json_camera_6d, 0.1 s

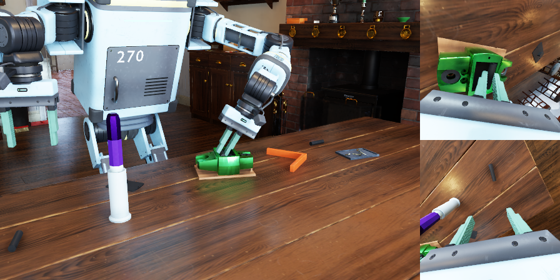R -364 0 803, 1 96 27, -99 5 -14, 72. L 37 30 1131, -50 85 16, -85 -44 -28, 13. Base. Camera 405, 0 -96 -28
{"right": {"position": [-0.364, 0.000, 0.803], "rotation": [0.153, 0.270, -0.951, -0.988, 0.048, -0.145], "gripper": 0.072}, "left": {"position": [0.037, 0.030, 1.131], "rotation": [0.165, 0.271, -0.948, -0.853, -0.444, -0.275], "gripper": 0.013}, "base": [0.000, 0.000, 0.000]}

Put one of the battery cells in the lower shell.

{"right": {"position": [-0.364, 0.000, 0.803], "rotation": [0.152, 0.270, -0.951, -0.988, 0.047, -0.145], "gripper": 0.072}, "left": {"position": [0.037, 0.030, 1.131], "rotation": [0.166, 0.271, -0.948, -0.852, -0.444, -0.276], "gripper": 0.028}, "base": [0.000, 0.000, 0.000]}
